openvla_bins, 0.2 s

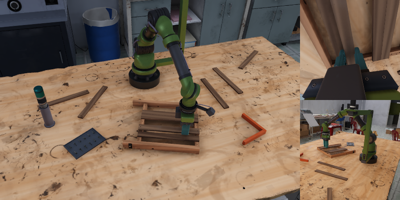R 146 120 1117, 1 71 71, 10 -70 70, 26. Camera 857, 0 -77 -64

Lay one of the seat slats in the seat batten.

128 130 130 132 128 128 61
